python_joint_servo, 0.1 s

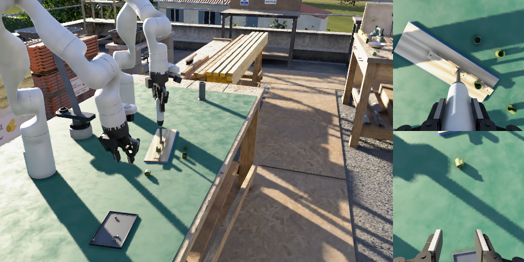R joints -50 31 -46 108 9 52 92, 440 -372 161, 0 26 -97, 100 0 0, 41. L joints 50 29 10 89 -5 62 -85, 407 -2 201, 0 0 -100, 72 -69 0, 32. Camera 958 -1223 702, -28 86 -42, 95 31 1
right.servo_j([-0.869, 0.548, -0.799, 1.881, 0.155, 0.903, 1.611])
right.gripper.move(0.041)
left.servo_j([0.872, 0.498, 0.170, 1.559, -0.092, 1.091, -1.490])
left.gripper.move(0.032)

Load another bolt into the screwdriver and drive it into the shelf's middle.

left.servo_j([0.875, 0.504, 0.170, 1.567, -0.092, 1.078, -1.491])
left.gripper.move(0.000)
